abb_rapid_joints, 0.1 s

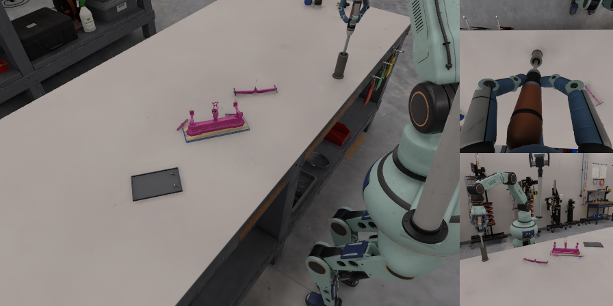R joints 50 36 70 4 67 -111, 374 -466 242, -3 -4 -100, 50 86 -5, 21, tips 0 -26 145, 14 6 143, -14 6 143. Torso joints 253. Base. Camera -13 787 836, 42 -55 -73, -80 -60 -1
MoveAbsJ [50.0,36.3,70.0,4.3,67.2,-111.3], vmax, fine, tool0;
g_MoveTo 21.3;
Set_thumb [0.0,-25.8,145.0];
Set_index [13.8,6.2,142.9];
Set_middle [-13.6,6.4,143.1];
Set_torso [253.1];
Set_base [0.0,0.0,0.0];

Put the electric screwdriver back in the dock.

MoveAbsJ [49.9,36.4,70.4,4.3,66.6,-111.2], vmax, fine, tool0;
g_MoveTo 6.7;
Set_thumb [0.0,3.3,129.0];
Set_index [-7.2,-12.8,124.8];
Set_middle [7.4,-12.5,125.1];
